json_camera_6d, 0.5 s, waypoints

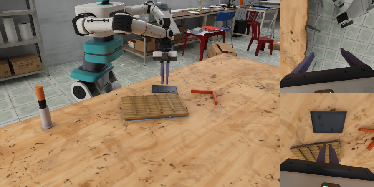R 134 -62 1214, -2 99 10, 98 4 -20, 13. L 180 -272 1671, 1 89 46, -84 -24 49, 116. Base. Camera 580, 0 -89 -45
{"right": {"position": [0.134, -0.062, 1.214], "rotation": [0.206, -0.096, 0.974, 0.978, 0.036, -0.203], "gripper": 0.013}, "left": {"position": [0.180, -0.272, 1.671], "rotation": [-0.548, 0.387, -0.742, -0.837, -0.245, 0.490], "gripper": 0.116}, "base": [0.000, 0.000, 0.000]}

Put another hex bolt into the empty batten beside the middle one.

{"right": {"position": [0.153, -0.066, 1.250], "rotation": [-0.359, 0.137, 0.923, 0.882, -0.274, 0.383], "gripper": 0.013}, "left": {"position": [0.181, -0.272, 1.671], "rotation": [-0.548, 0.387, -0.741, -0.836, -0.245, 0.490], "gripper": 0.116}, "base": [0.000, 0.000, 0.000]}
